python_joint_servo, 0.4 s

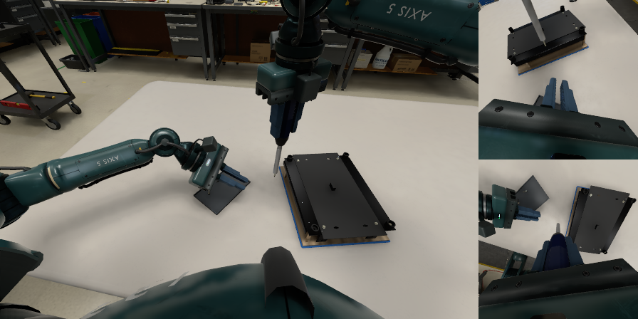R joints 106 16 -86 89 -74 98 38, 436 -17 1015, -1 -1 -100, 59 -81 0, 29. L joints 50 52 -64 110 -76 49 -76, 423 64 842, 5 -82 -57, -90 21 -38, 10. Torso joints 313. Base. Head 10 45. Camera 110 14 1244, 70 12 -71, 17 -98 0
right.servo_j([1.854, 0.280, -1.506, 1.558, -1.294, 1.718, 0.669])
right.gripper.move(0.029)
left.servo_j([0.869, 0.900, -1.115, 1.916, -1.334, 0.848, -1.328])
left.gripper.move(0.010)
torso.move(0.313)
base.move(0.000, 0.000, 0.000)
head.move(0.174, 0.785)

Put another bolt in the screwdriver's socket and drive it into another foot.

right.servo_j([1.811, 0.412, -1.514, 1.460, -1.365, 1.750, 0.050])
right.gripper.move(0.000)
left.servo_j([1.011, 0.863, -1.214, 1.905, -1.559, 1.056, -1.419])
torso.move(0.315)
